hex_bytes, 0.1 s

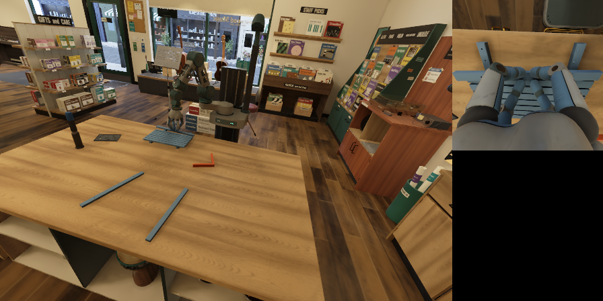R -331 641 1342, -6 100 1, 54 4 -84, 21, tips 0 -19 157, 20 0 157, 0 20 157, -20 0 158. Base. Camera 695, 5 51 86, 99 -10 0

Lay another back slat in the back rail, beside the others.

7FB7FC80F7F77F680FF69800800800800800800800800800800800800800800800
